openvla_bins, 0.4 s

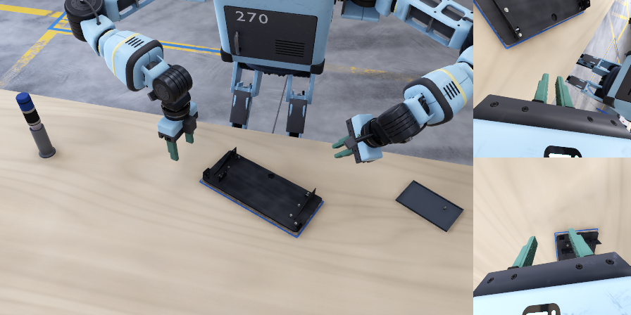R -145 -27 1191, 2 68 73, 48 -65 60, 62. L 268 -19 1176, -44 27 85, -18 -96 22, 15. Base. Camera 959, 1 -69 -72

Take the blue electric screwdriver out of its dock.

63 103 122 127 99 99 144 192 154 125 128 146 80 29 128 128 128
